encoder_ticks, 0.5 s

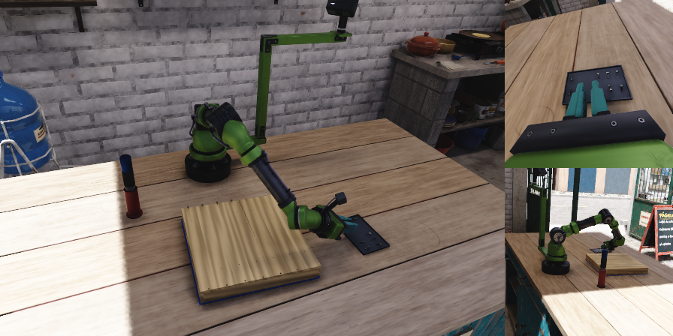R joints 11 63 33 81 30 59 42, 475 282 47, -9 88 -46, 100 9 -1, 14. Camera 1088 -319 751, -76 35 -55, 39 92 5
2172,2760,2425,2975,2394,2716,2523,14

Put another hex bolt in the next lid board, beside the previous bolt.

2170,2779,2430,2965,2399,2708,2509,14
